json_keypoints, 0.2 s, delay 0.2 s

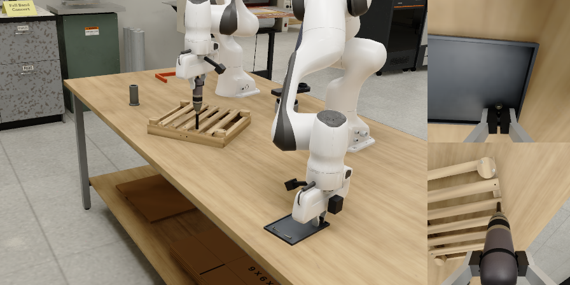R 508 115 220, 0 1 -100, 91 41 0, 35. L 502 745 16, -1 0 -100, -97 -24 1, 3. Camera 1286 1488 658, -49 -79 -38, -86 52 3
{"right": {"points": [508.7, 113.8, 340.4, 483.6, 103.5, 220.4, 533.4, 125.8, 220.5]}, "left": {"points": [503.0, 745.2, 135.9, 491.2, 742.0, 16.0, 513.4, 747.4, 15.9]}}

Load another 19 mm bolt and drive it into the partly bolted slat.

{"right": {"points": [508.7, 113.5, 336.3, 499.4, 110.5, 216.3, 517.6, 118.7, 216.3]}, "left": {"points": [503.0, 745.2, 135.9, 492.6, 742.4, 16.0, 512.0, 747.1, 15.9]}}
